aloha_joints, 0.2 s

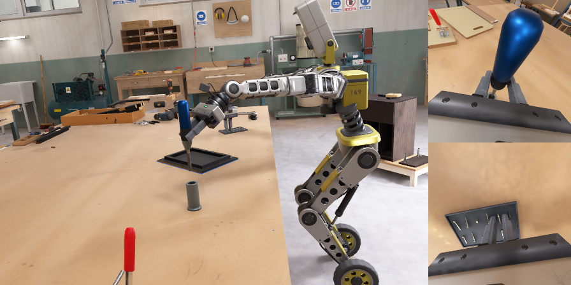R joints 80 37 -88 64 -95 84 -96, 560 -276 15, 0 0 -100, 85 53 -1, 13. L joints 112 64 -117 41 -99 37 24, 575 737 247, 65 54 -54, 64 -77 0, 35. Torso joints 305. Base. Camera 317 1846 521, 15 -95 -26, -99 -13 -8
[1.954, 1.121, -2.050, 0.713, -1.724, 0.646, 0.425, 0.31, 1.404, 0.649, -1.531, 1.112, -1.662, 1.460, -1.669, 0.12, 0.305, 0.000, 0.000, 0.000]

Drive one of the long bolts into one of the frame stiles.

[1.959, 1.123, -2.052, 0.721, -1.734, 0.647, 0.435, 0.22, 1.402, 0.652, -1.531, 1.114, -1.663, 1.458, -1.670, 0.09, 0.305, 0.000, 0.000, 0.000]
